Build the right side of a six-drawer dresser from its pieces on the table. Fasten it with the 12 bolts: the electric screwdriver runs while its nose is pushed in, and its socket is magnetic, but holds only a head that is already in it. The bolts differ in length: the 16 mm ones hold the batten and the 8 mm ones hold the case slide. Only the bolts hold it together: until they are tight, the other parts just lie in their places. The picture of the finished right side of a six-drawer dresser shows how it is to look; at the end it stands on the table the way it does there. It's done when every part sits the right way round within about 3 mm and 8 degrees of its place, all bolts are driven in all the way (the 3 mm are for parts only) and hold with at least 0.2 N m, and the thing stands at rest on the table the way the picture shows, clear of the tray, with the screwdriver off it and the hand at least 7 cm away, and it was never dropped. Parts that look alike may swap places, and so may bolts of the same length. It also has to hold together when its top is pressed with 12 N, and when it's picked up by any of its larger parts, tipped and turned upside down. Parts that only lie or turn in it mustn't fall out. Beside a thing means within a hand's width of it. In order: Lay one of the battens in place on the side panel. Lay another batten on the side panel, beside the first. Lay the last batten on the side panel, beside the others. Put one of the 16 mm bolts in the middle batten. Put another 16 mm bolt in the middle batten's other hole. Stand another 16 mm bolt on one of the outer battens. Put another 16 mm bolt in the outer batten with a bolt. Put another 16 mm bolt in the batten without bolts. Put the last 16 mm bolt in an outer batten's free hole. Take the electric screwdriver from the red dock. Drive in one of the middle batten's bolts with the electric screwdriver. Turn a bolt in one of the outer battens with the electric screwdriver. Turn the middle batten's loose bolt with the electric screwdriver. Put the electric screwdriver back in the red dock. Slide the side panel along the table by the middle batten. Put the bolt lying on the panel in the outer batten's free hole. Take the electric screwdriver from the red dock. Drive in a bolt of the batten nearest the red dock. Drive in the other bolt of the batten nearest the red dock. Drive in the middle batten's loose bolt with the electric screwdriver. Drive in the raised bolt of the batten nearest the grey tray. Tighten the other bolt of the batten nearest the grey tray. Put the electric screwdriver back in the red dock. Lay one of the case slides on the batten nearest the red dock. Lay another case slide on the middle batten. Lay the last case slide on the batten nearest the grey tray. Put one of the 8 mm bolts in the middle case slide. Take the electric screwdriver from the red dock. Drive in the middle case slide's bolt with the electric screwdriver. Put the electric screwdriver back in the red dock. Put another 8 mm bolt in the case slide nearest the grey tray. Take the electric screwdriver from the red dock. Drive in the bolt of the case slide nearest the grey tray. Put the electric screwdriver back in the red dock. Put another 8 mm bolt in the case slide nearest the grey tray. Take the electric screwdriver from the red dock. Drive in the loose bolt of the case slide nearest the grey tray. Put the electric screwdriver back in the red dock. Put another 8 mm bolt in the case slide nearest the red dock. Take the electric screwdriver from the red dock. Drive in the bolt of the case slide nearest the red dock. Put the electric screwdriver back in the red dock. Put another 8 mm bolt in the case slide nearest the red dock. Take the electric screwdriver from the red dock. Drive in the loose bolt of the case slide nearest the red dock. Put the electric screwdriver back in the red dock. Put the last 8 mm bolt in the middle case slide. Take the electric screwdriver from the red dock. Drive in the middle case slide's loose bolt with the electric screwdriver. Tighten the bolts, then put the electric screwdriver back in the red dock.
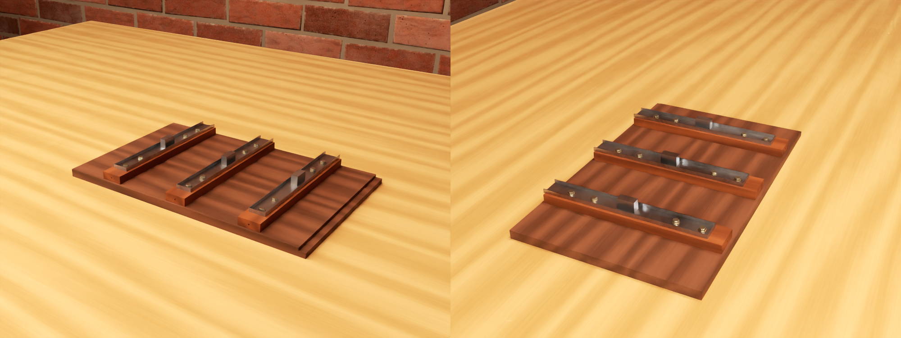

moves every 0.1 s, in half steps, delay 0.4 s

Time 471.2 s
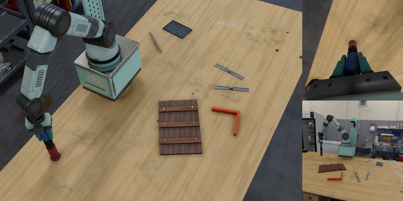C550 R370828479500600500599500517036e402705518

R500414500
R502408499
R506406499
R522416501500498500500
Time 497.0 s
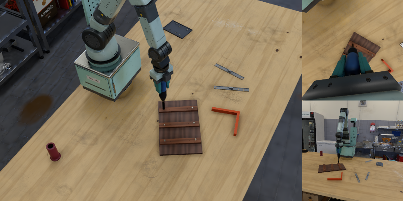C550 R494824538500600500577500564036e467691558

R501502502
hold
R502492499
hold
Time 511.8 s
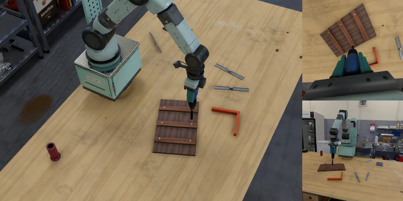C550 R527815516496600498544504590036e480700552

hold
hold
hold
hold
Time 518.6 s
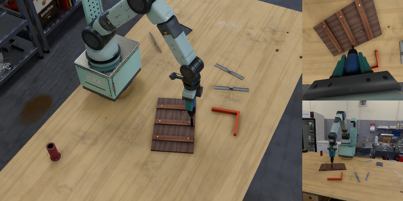C550 R524826515500600499538501593036e482705545

hold
hold
hold
R499508503502498499500
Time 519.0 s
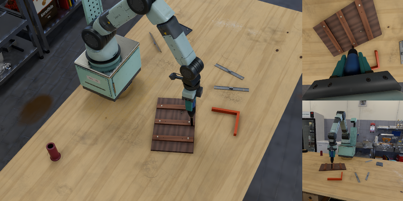C550 R524826515500600499538501593036e482705545

hold
hold
hold
hold
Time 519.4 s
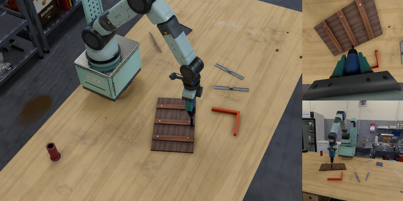C550 R524826514500600499538501593036e482705545

hold
hold
hold
hold
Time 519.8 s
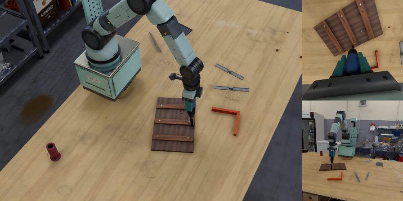C550 R524827514500600499537501593036e482705545

hold
Re494500492
R502498499
R502502499
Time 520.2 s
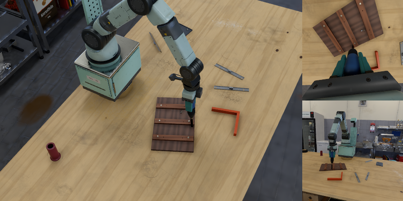C550 R524828515500600499537501593036e482705545

R500506500
R500508500
R500510500
hold
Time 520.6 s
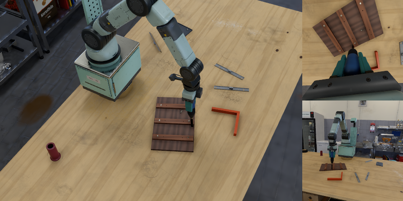C550 R524828515500600500537500593036e481706543

R498504501
R498504501
R498506501
hold
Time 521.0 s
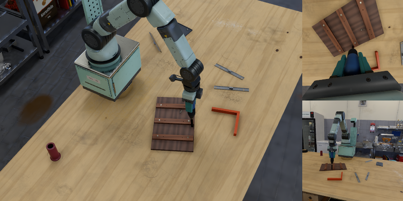C550 R524829515500600500537500593036e482706543

hold
hold
hold
hold
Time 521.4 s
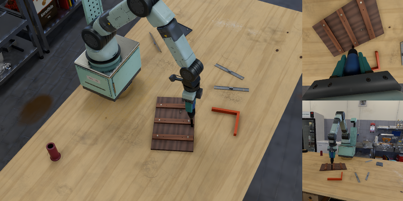C550 R524829515500600500537500593036e482706543

hold
hold
R500508500
hold
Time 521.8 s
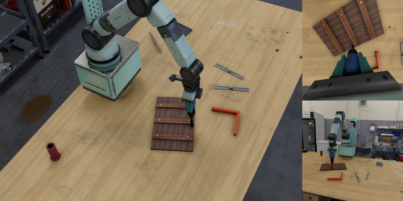C550 R524829515500600500537500593036e482706543

hold
hold
hold
hold
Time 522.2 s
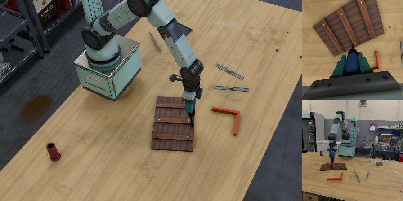C550 R524829515500600500537500593036e482706543

hold
hold
hold
hold
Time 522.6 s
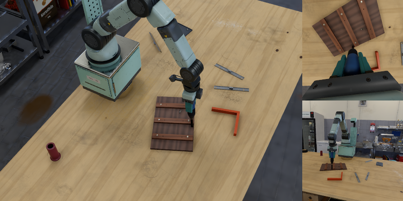C550 R524829515500600500537500593036e482706543

hold
hold
hold
hold
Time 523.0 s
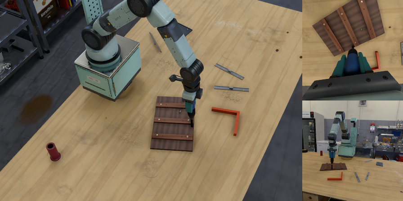C550 R524829515500600500537500593036e482706543

hold
hold
hold
hold
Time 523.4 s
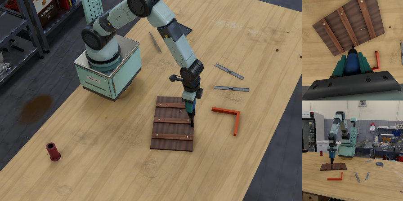C550 R524829514500600500537500593036e482706543

R499508503
hold
hold
R498506501
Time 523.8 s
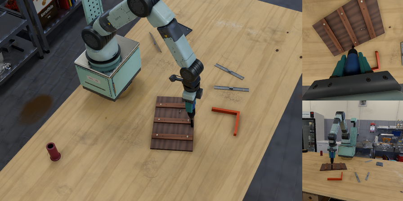C550 R524829515500600500537500593036e482706543

hold
hold
hold
hold
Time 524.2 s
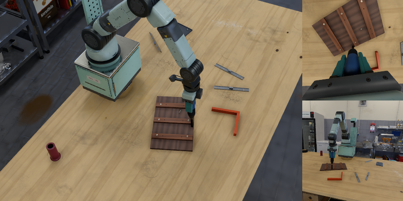C550 R524829515500600500537500593036e482706543

hold
hold
hold
hold
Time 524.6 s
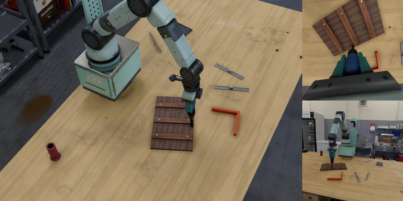C550 R524829515500600500537500593036e482706543

hold
hold
R500508500
hold
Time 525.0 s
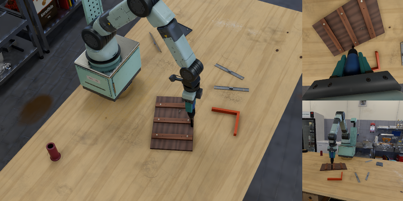C550 R524829515500600500537500593036e482706543

hold
R499506503
hold
hold
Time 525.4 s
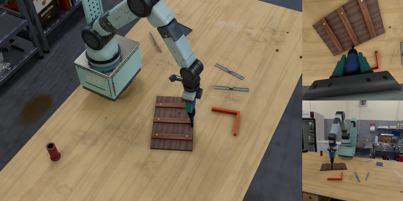C550 R524829515500600500537500593036e482706543

hold
hold
hold
hold
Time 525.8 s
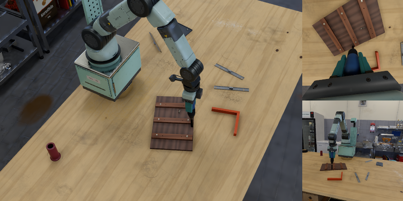C550 R524829515500600500537500593036e482706543

hold
hold
hold
hold
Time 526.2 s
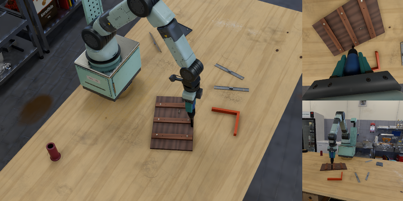C550 R524829515500600500537500593036e482706543

hold
hold
hold
R500508500
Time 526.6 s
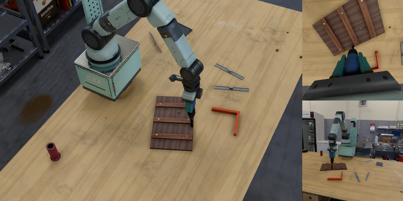C550 R524829515500600500537500593036e482706543

hold
hold
hold
hold
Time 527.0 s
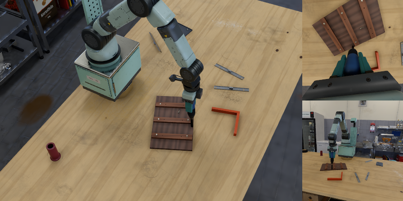C550 R524829515500600500537500593036e482706543

hold
hold
hold
hold
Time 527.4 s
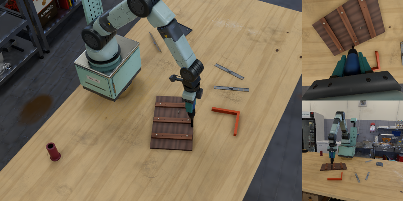C550 R524829515500600500537500593036e482706543

hold
hold
hold
hold
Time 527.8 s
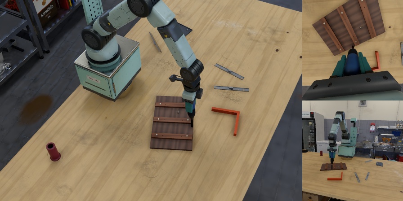C550 R524829515500600500537500593036e482706543

hold
R498506501
hold
hold
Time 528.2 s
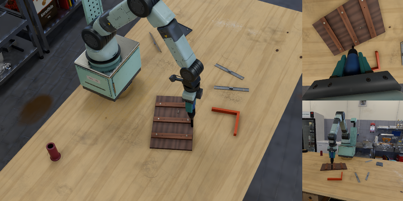C550 R524829515500600500537500593036e482706543

hold
hold
hold
Re496504486
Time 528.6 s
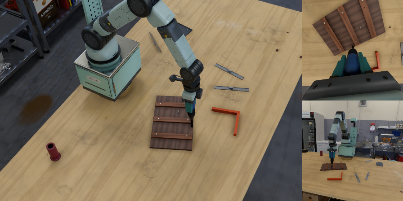C550 R524829515500600500537500593036e482706543

hold
hold
hold
hold
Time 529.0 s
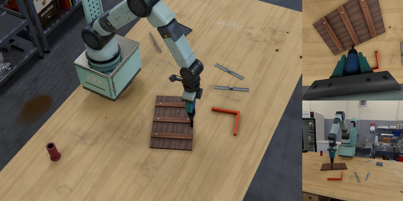C550 R524829515500600500537500593036e482706543

hold
hold
R499508503
hold
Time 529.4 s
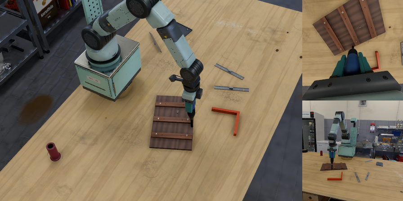C550 R524829515500600500537500593036e481706542

hold
hold
hold
hold
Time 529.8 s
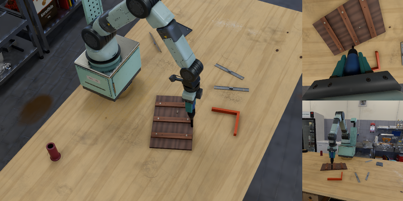C550 R524829515500600500537500593036e481706542

hold
hold
R500506500
hold
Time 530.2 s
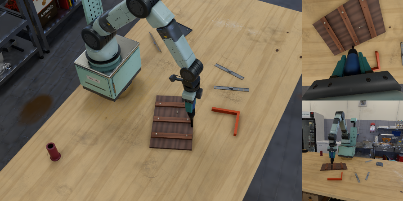C550 R524829515500600499537501593036e481706542

hold
hold
hold
hold
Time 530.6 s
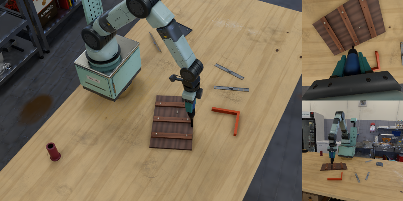C550 R524829515500600500537500593036e481706542

hold
hold
hold
hold
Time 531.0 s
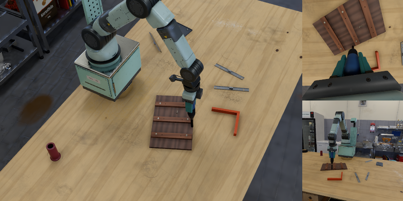C550 R524829515500600500537500593036e481706542

R499508503
hold
hold
hold
